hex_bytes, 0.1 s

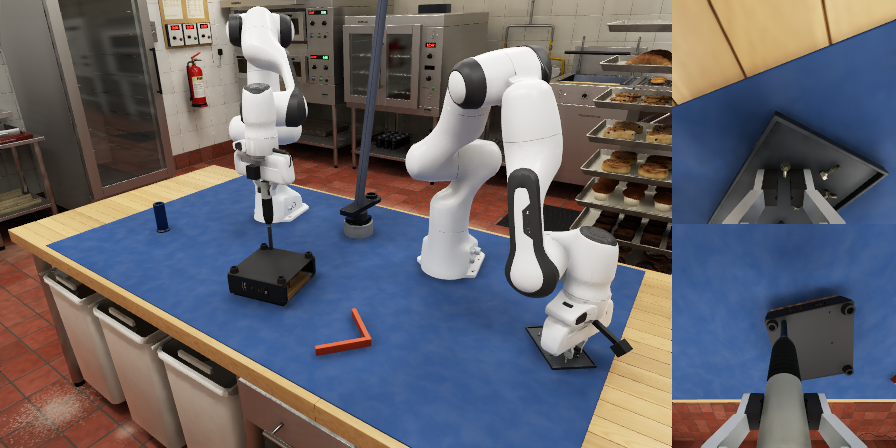R -211 458 1287, 0 100 -1, 79 0 -61, 30. L 505 702 864, 0 100 0, -85 0 -53, 9. Camera 717, -1 40 91, 100 3 0

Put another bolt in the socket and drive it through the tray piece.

800800800800800800FFF800801800800800800FF1
